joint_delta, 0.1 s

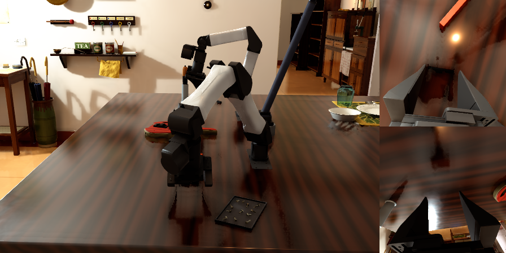R joints -5 -14 115 66 88 -4, 277 -317 883, 22 1 -98, 2 100 1, 72. L joints -55 42 77 81 75 35, 303 529 791, 2 -42 -91, -100 -5 0, 75. Camera 263 1599 1262, 4 -96 -28, -100 -4 1

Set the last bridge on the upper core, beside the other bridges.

R433471514524506499500 L500500504496500502500
